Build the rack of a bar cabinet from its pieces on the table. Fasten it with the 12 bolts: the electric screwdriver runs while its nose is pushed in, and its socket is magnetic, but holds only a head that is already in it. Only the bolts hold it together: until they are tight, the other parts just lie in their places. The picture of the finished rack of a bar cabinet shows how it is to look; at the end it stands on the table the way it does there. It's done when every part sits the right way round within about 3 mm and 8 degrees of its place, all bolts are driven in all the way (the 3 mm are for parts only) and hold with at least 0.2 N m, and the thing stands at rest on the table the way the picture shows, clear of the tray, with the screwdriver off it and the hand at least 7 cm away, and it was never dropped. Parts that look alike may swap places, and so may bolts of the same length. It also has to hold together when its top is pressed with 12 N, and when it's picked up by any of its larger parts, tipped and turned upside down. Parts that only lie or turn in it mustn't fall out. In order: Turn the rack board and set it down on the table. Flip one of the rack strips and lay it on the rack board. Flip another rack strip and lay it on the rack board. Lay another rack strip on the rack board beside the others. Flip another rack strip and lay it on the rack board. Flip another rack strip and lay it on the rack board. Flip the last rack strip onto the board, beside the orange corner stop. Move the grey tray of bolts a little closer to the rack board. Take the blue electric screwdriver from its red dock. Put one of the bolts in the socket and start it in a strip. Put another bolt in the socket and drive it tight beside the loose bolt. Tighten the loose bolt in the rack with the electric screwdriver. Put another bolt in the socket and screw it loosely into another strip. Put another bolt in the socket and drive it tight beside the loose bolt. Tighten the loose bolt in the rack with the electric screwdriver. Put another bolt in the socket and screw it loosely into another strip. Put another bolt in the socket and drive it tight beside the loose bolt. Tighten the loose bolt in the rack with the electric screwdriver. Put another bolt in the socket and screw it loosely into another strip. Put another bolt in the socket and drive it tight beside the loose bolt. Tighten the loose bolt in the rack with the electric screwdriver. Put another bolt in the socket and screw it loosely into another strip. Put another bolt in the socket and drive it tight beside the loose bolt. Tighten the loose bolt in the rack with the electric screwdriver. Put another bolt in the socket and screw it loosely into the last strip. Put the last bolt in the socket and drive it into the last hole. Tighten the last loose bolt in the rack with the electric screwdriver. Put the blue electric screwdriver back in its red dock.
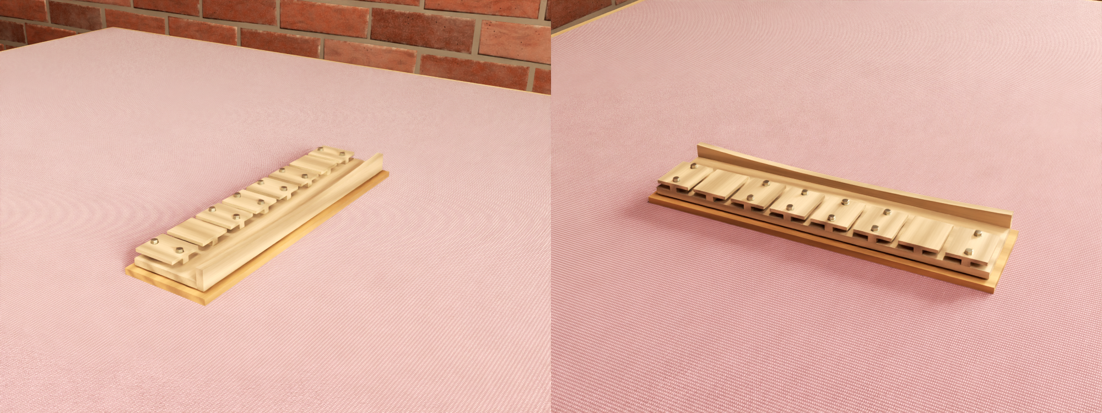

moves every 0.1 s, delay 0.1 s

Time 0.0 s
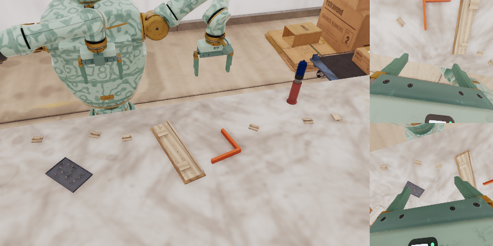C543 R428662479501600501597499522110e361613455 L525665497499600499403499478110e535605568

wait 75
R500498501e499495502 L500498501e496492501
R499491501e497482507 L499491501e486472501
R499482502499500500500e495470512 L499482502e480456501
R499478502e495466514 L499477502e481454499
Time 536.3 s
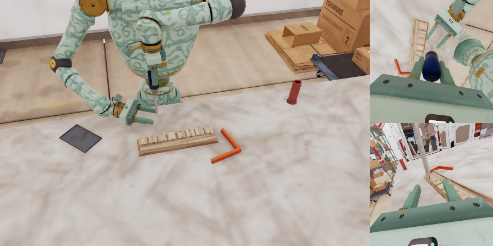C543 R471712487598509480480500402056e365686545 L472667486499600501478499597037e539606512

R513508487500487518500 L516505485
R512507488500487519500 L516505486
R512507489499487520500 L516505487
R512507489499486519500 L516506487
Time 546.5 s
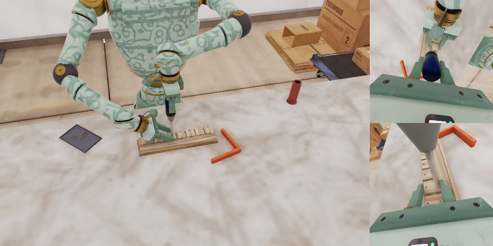C543 R487727475579559517522500402040e386669502 L487687472499600501478499597037e547624512

L499487501
L500488501
L500488501
L500488501
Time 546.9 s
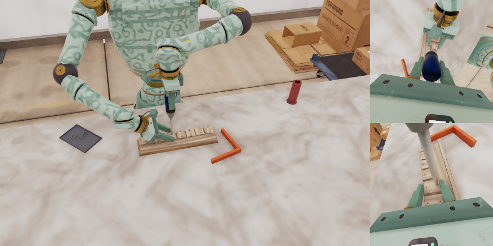C543 R487727475579559517522500402040e386669502 L487682472499600501478499597037e547621512

R500499501500500500514 L500489500
hold
hold
hold
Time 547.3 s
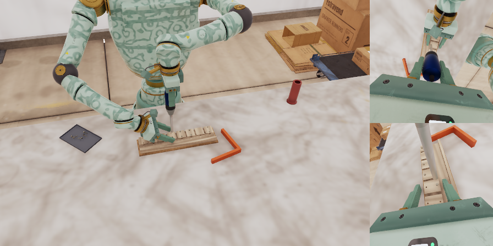C543 R487727476579559517522500402054e386669502 L487679472499600501478499597037e547619512

hold
hold
hold
hold
L500498501
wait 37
R498496500
R495491500
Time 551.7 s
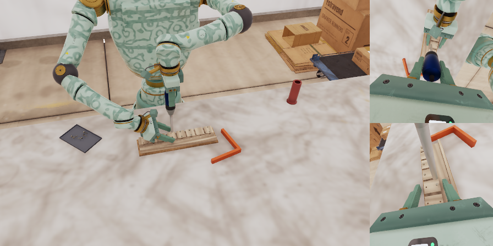C543 R487727476579559517522500402054e386669502 L487679472499600501478499597037e547619512

R489487498
R482485496
R472482495
R460478495500500500460
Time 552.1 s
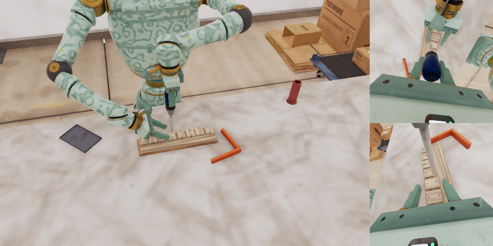C543 R481721474579559517521499402054e381666502 L487679472499600501478499597037e547619512

R456480496491493501460
R459486499480484501464
R464495501471476502500
R466501503465470504500
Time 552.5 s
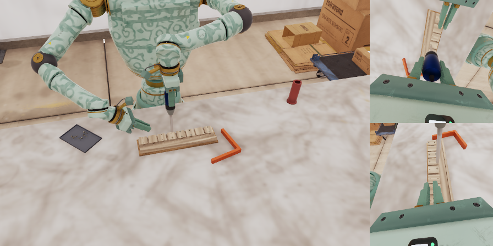C543 R463714472576563516535481408009e368660505 L487679472499600501478499597037e547619512

R466504505463466504500
R465504505465464504500
R465503505467463505500
R466504505469462506500
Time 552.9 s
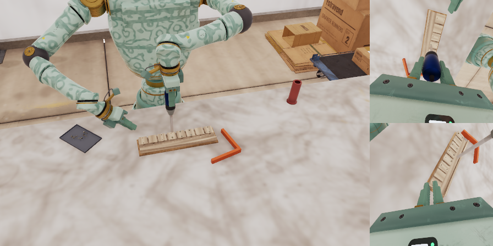C543 R448715474564576514573446458009e359656510 L487679472499600501478499597037e547619512

R466504505470461506500
R466502504472459506500
R466501504474458507500
R466501504476457507500
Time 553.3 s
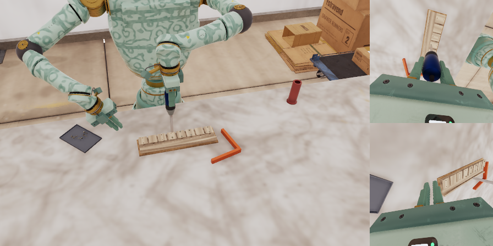C543 R433716475549587511581451531009e353652514 L487679472499600501478499597037e547619512

R466502504479456507500
R465503504480455508500
R464503504482454509500
R464502504484454509500
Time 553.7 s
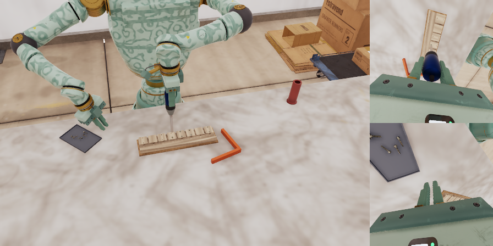C543 R419717477532594508544477587009e348648519 L487679472499600501478499597037e547619512

R464501504486454509500
R465501504488453510500
R465502504490452511500
R466504504493453511500
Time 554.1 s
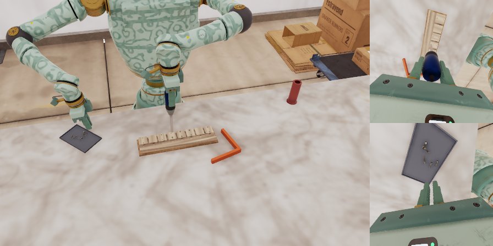C543 R403718479513599505478498597009e344644523 L487679472499600501478499597037e547619512

R468508504495462509500
R472514504497476506500
R482516503499488503500
R494514502500496501500
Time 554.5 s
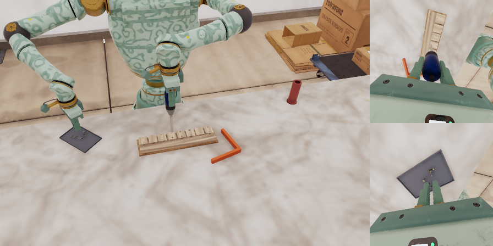C543 R390723480500600501435499576009e341641527 L487679472499600501478499597037e547619512

R500509501
hold
hold
hold
hold
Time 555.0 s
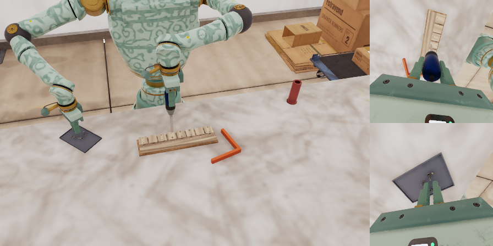C543 R390726481500600502434499575009e341642527 L487679472499600501478499597037e547619512

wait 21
R499502500
R495506498
R494509497
R497511499500501500500
R500510501
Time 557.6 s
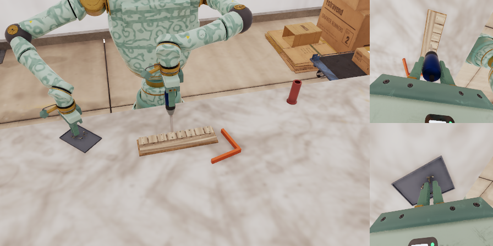C543 R388729480500600502434499575009e341643527 L487679472499600501478499597037e547619512

R501506500
R500504500
R500501500
hold
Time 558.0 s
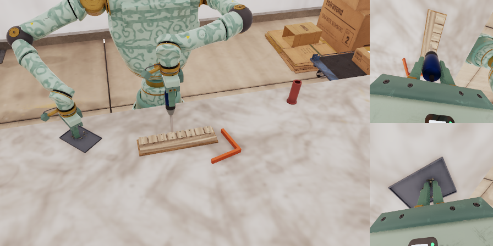C543 R388732479500600502434498575009e342645527 L487679472499600501478499597037e547619512

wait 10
R500499501
hold
R500499500
hold
hold
hold
hold
hold
hold
hold
R500499501500500500497
hold
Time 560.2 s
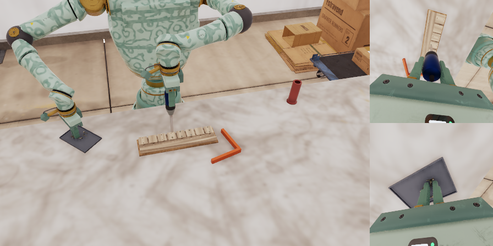C543 R388732479500600502434499575009e342645527 L487679472499600501478499597037e547619512

hold
R500499500500500500497
hold
hold
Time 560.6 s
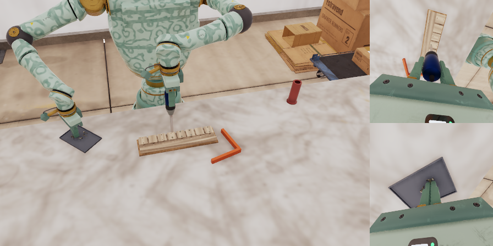C543 R388732479500600502434498575001e342645527 L487679472499600501478499597037e547619512

R501500501
hold
hold
hold
hold
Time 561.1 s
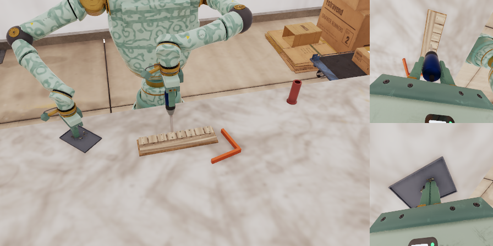C543 R388732480500600502434498575001e342645527 L487679472499600501478499597037e547619512

hold
hold
hold
hold
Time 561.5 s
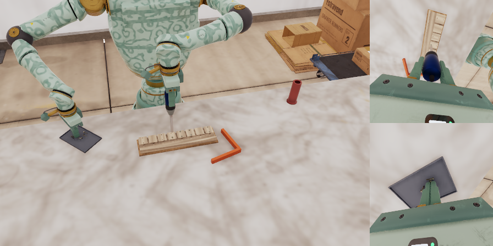C543 R388732480500600502434498575001e342645527 L487679472499600501478499597037e547619512

hold
hold
hold
hold
